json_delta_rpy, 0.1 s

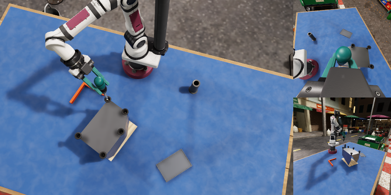R 286 -40 369, 21 60 -77, 95 -32 1, 34. Camera 560 228 1307, -29 -10 -95, -29 96 -1

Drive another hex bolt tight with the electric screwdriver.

{"arm": {"position": {"x": 0.0, "y": 0.2, "z": -3.9}, "grip": 0.30}}
